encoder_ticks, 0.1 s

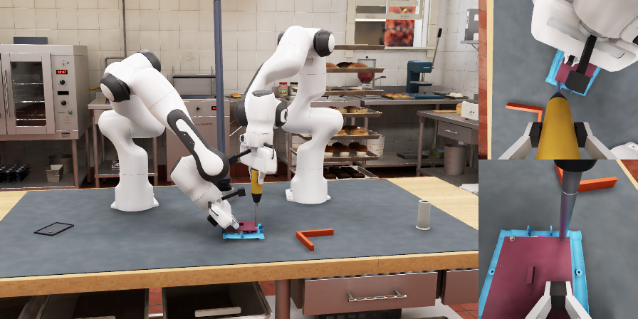R joints -10 43 49 127 112 7 -172, 457 -12 42, 9 69 -72, 99 -11 2, 0. L joints 26 4 10 136 2 38 -40, 471 57 202, 2 -5 -100, -96 -27 0, 37. Camera 2123 -259 612, -97 15 -20, 15 99 0
1929,2532,2603,3487,3323,2130,90,0,2344,2090,2162,3596,2072,2478,1589,37

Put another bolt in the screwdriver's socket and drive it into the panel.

1931,2534,2600,3486,3324,2131,87,0,2345,2090,2163,3596,2072,2480,1591,27
